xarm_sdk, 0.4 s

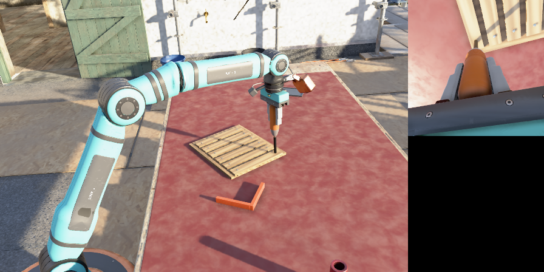R 822 393 164, 3 -1 -100, -49 87 -2, 34. Base. Camera 607 -869 832, -4 87 -49, 100 0 -8
arm.set_servo_cartesian([822.2, 393.5, 164.2, -178.7, 1.0, -150.9])
arm.set_gripper_position(264)
base.move(0.0, 0.0, 0.0)

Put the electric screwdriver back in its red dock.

arm.set_servo_cartesian([835.0, 370.8, 160.2, -189.1, 0.7, -151.0])
arm.set_gripper_position(190)
base.move(0.1, -0.1, 0.0)
